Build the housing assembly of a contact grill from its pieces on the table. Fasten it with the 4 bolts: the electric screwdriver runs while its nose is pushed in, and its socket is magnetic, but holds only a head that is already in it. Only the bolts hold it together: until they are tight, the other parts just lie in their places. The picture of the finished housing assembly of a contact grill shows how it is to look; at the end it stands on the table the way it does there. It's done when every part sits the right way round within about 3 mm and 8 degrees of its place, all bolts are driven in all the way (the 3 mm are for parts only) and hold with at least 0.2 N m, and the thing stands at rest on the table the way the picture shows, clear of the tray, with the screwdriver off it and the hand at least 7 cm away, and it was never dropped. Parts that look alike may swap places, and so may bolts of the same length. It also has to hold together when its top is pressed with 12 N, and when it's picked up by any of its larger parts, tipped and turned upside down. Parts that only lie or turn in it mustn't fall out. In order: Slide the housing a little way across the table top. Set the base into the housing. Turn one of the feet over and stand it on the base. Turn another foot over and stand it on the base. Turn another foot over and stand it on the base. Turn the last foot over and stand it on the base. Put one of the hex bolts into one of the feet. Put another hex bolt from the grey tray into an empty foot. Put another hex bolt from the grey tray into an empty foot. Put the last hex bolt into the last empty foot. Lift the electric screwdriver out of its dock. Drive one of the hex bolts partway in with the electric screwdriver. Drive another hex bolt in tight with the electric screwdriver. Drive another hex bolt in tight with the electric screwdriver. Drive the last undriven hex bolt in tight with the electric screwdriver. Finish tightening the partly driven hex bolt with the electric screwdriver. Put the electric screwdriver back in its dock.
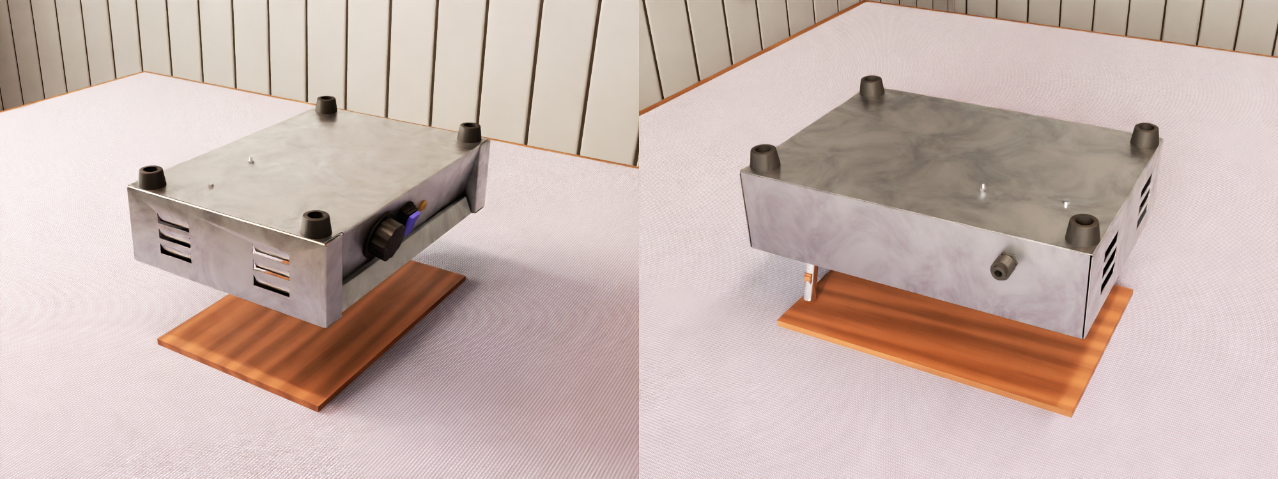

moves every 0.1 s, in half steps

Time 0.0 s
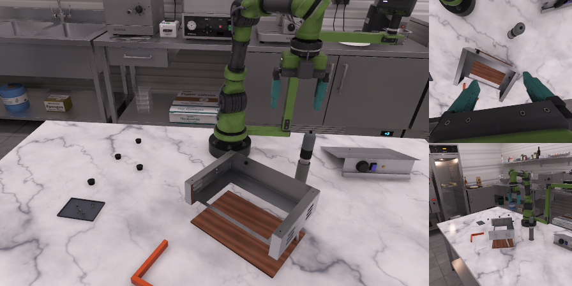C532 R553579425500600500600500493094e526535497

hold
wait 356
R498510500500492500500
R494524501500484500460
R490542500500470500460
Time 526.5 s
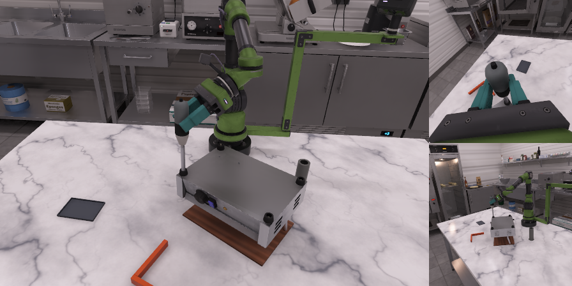C532 R482587417424552462455500589036e518534513

hold
hold
hold
hold
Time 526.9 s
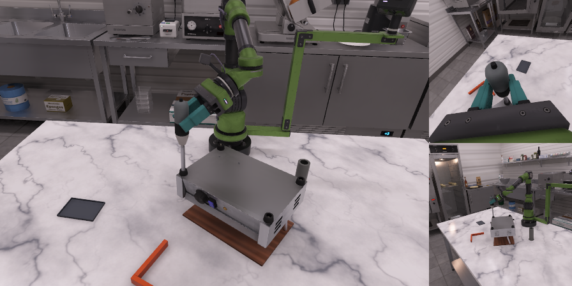C532 R482587417424552462455500589036e518534513

hold
hold
hold
hold
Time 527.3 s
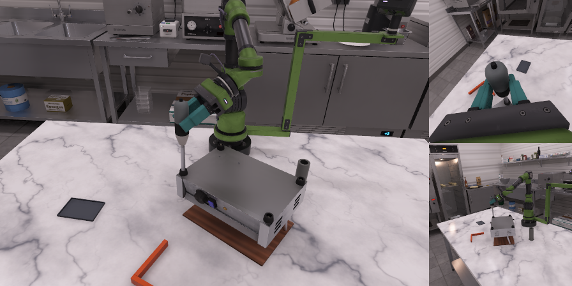C532 R482587417424552462455500589036e518534513

hold
hold
hold
hold
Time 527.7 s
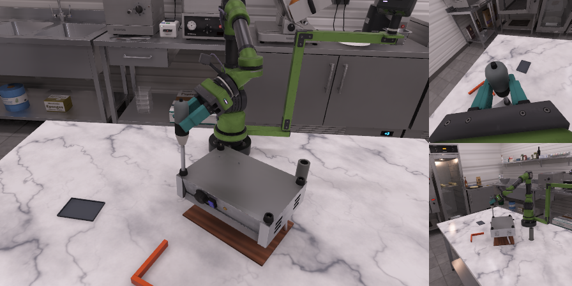C532 R482587417424552462455500589036e518534513

hold
hold
hold
hold
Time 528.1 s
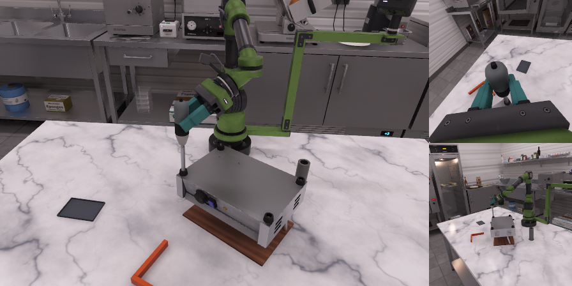C532 R482587417424552462455500589036e518534513

hold
hold
hold
hold
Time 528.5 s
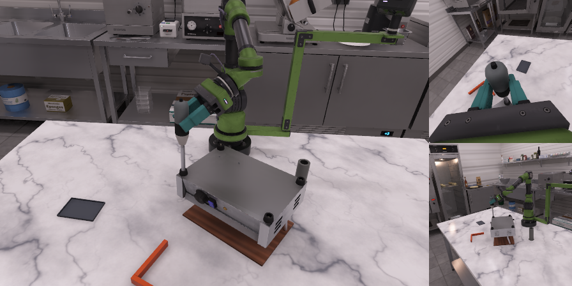C532 R482587417424552462455500589036e518534513

hold
hold
hold
hold
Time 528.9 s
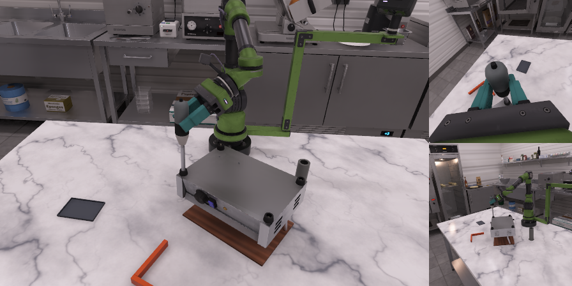C532 R482587417424552462455500589036e518534513

hold
R498498501
R498478501
R504458509
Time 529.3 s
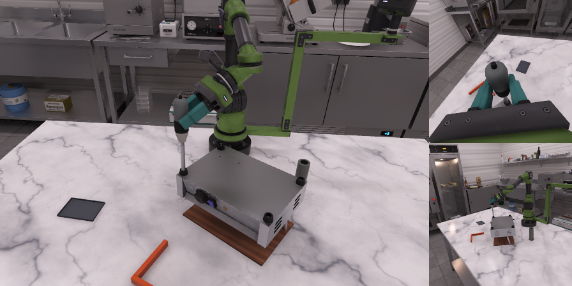C532 R482585417424553462455500590036e518534514

R516442520500504500500e484502523
R531456542500510500500
R550482569500516500500
R561498584500520502500
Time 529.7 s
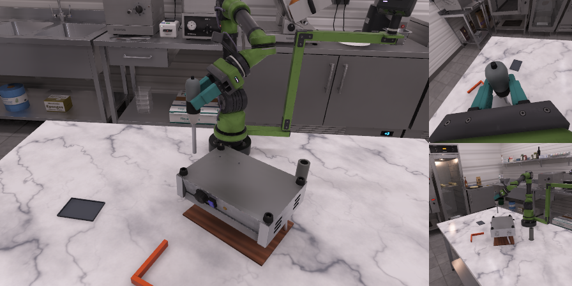C532 R490577429421553469464500593036e515535520

R564502587500520502500
R565504585500520500500
R561506584500520500500
R549512571500516502500
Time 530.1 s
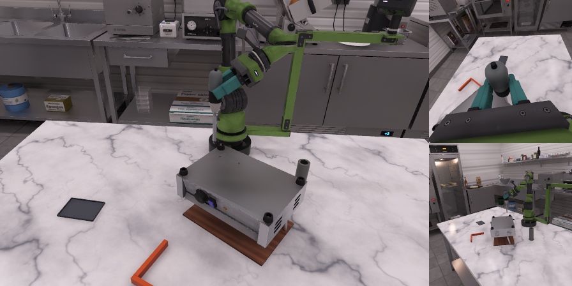C532 R502578446418553479476500597036e514536526

R532520546500510500500
R517520524500506500500
R506510508
R502502500
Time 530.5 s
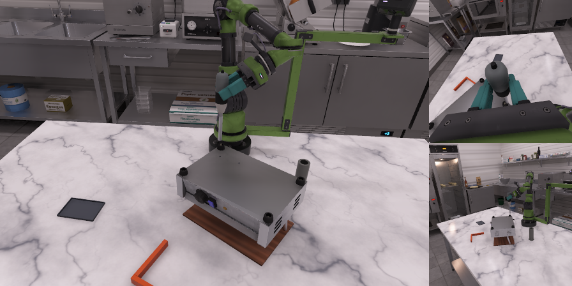C532 R507581452417553483481500598036e514536526

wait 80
R500500500
R501502496
R502504490
R503504488
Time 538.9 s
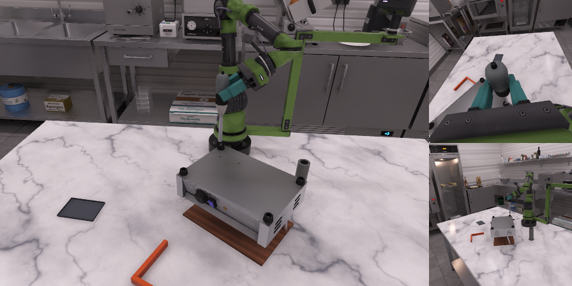C532 R507582451417553483481500598036e514536525

R502502490
R501502496
R500504500
R502504500
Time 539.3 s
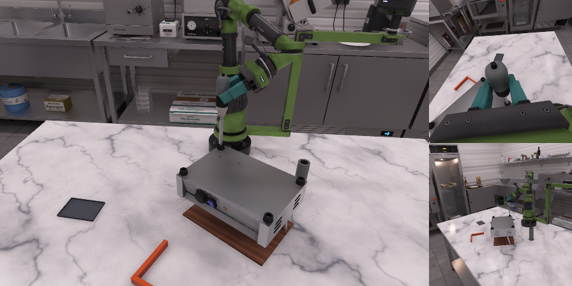C532 R507583450417553483481500598036e515536524

R502504500
R501504502
R500506502
R500508502
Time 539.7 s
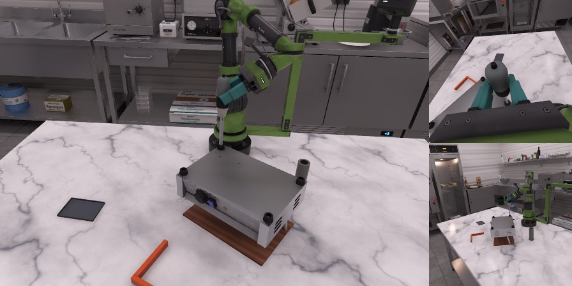C532 R508584450417552483480501598036e515536524

R500510502
hold
hold
hold
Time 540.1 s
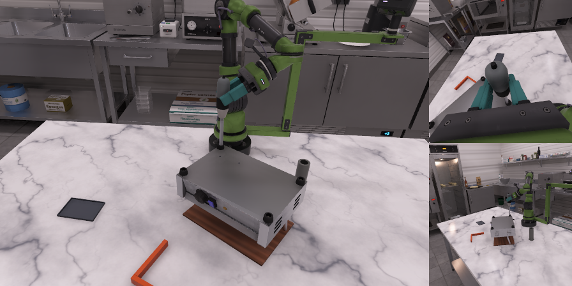C532 R508584450417552482480501598036e515536524

R500506502
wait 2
R500502502
R498500500
hold
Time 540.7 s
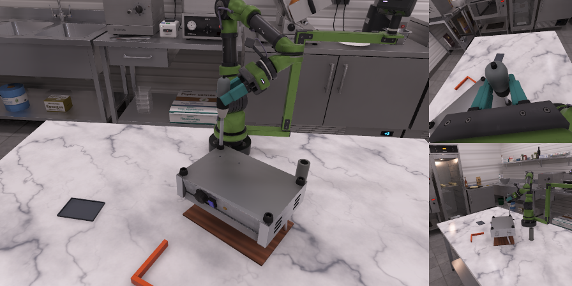C532 R508584450416552483480501598036e515536524

R498500500
hold
R498502501
hold
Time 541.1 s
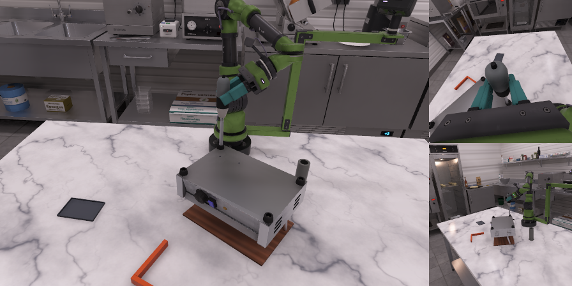C532 R508584450417552483480501598036e515536524

hold
hold
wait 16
R498498500
R498496500
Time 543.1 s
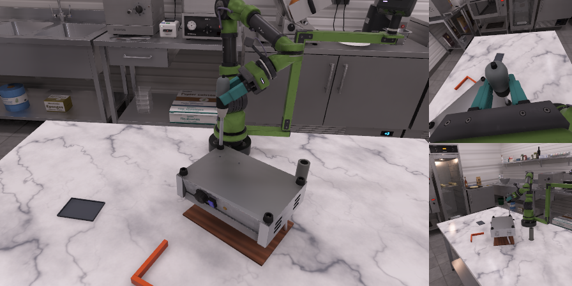C532 R507584450417553483480501598036e515536524

R500498502
R503498505
R505498505
R503498505
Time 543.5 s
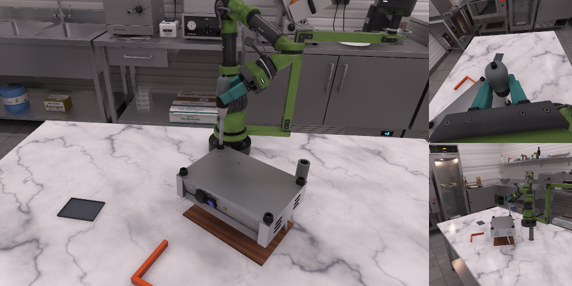C532 R508584451417553483481500598036e515536524

R501498502
hold
hold
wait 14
R500496500
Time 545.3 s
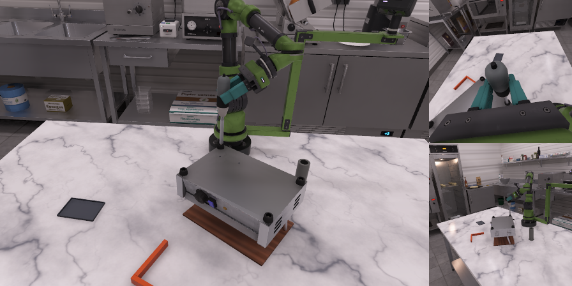C532 R508584451417553483481500598036e515536524

R500490500
R500488500
R500488500
R500486500
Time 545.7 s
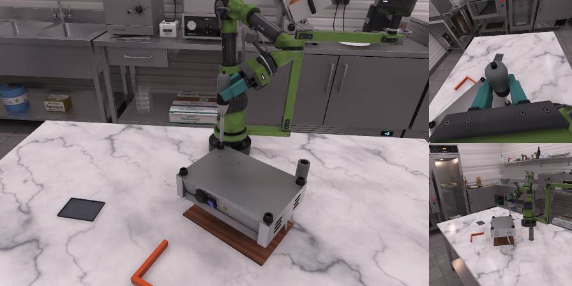C532 R508581451417553483481500598036e515536525

R500486500
R499490504
R498494508
R497498512
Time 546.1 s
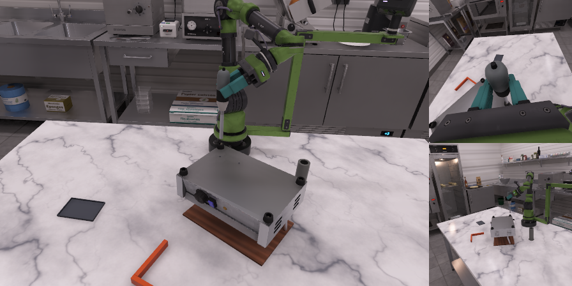C532 R508580452417553483481500598036e514536526

R499500512
R500500508
hold
hold
R500498500
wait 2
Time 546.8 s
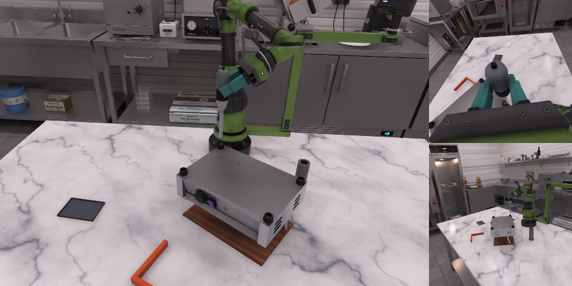C532 R507580454417553483481500598036e514537528

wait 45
R502500499
R508506494
R513510489
R516512485
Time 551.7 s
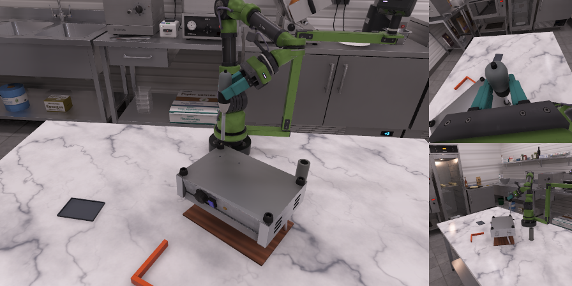C532 R509581452417553483481500598036e515536526

R513510487
R508510494
R502508499
R500506500
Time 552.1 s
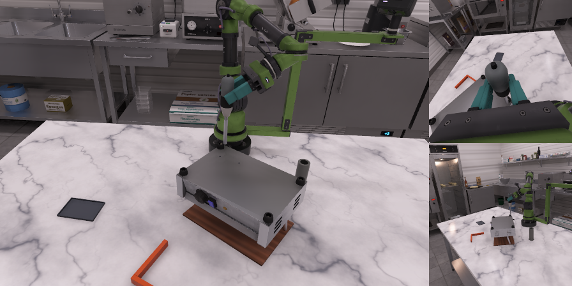C532 R511584451417553483481501598036e516535523

hold
R498500501
R494500501
R494500501
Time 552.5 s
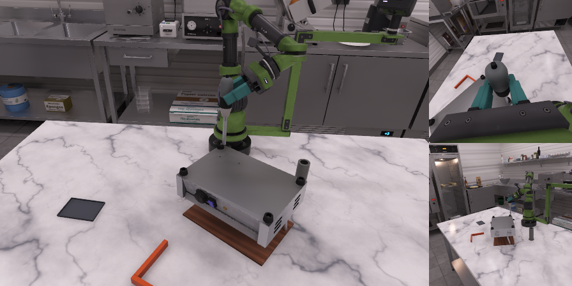C532 R510584451417553483481500598036e516535523

R494498501
hold
hold
R502494499
